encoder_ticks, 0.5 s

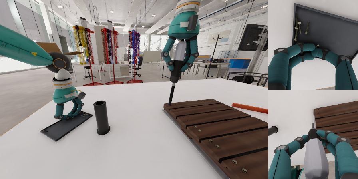R joints 114 66 -84 100 -76 84 -32, 506 -179 223, 3 1 -100, 0 -100 -1, 18, tips 0 -18 144, 12 16 146, -12 18 146. L joints 99 57 -102 84 -87 60 -150, 551 245 2, 3 5 -100, -95 31 -2, 0, tips 0 5 128, 12 -4 129, -12 -3 129. Torso joints 437. Base. Head -4 20. Camera 197 -7 255, 94 -7 -34, -8 -100 0
3348,2800,1087,3190,1181,3003,1684,18,0,-18,144,12,16,146,-12,18,146,3175,2697,890,3005,1056,2733,346,0,0,5,128,12,-4,129,-12,-3,129,437,0,0,2048,1999,2275

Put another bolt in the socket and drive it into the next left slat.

3348,2800,1087,3190,1182,3003,1684,3,0,8,131,12,-7,135,-12,-5,136,3198,2718,901,3027,1067,2759,346,0,0,4,127,12,-3,129,-12,-4,129,437,0,0,2048,2000,2275
